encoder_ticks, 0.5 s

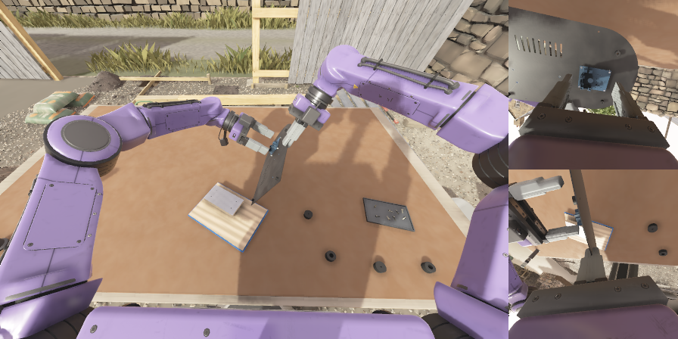R joints 121 33 66 79 -2 -100 -102, 517 -88 240, -25 47 -85, -22 -88 -42, 1. L joints 111 15 46 63 42 -77 -81, 581 -32 182, -22 -88 -41, 97 -24 1, 75. Torso joints 629. Base. Camera 127 1 580, 64 1 -77, 2 -100 0
3425,2425,2799,2950,2028,910,892,1,3315,2222,2573,2762,2520,1167,1123,75,629,0,0,2048

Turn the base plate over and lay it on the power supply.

3426,2427,2801,2950,2030,910,891,0,3430,2295,2556,2864,2378,1055,839,59,629,0,0,2048
